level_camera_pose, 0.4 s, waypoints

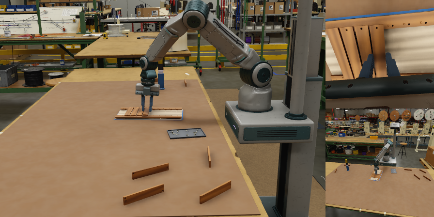R -87 515 1743, -7 100 0, 99 7 -7, 24. Base. Camera 547, -1 28 96, 100 2 0
R478629686493600500599507493024 B500500500

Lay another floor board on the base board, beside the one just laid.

R478629686493600500599507493039
